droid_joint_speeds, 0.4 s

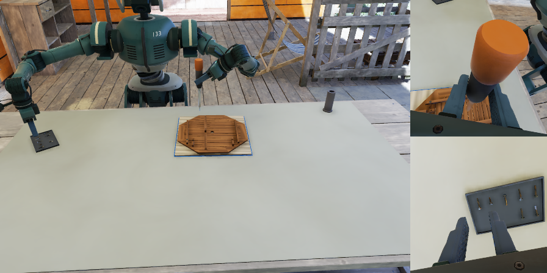R joints 63 68 -61 86 -100 93 -107, 465 -454 91, 0 1 -100, -85 -52 0, 30. L joints 50 58 -25 98 -52 106 -64, 383 247 263, -28 -75 -59, -94 35 0, 29. Torso joints 322. Base. Camera 1610 221 793, -83 3 -55, 5 100 -1

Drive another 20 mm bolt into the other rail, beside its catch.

[0.00, 0.00, 0.00, 0.00, 0.00, 0.00, 0.00, 0.73, 0.00, 0.00, 0.00, 0.00, 0.00, 0.00, 0.00, 1.00, 0.000, 0.000, 0.076, 0.000]
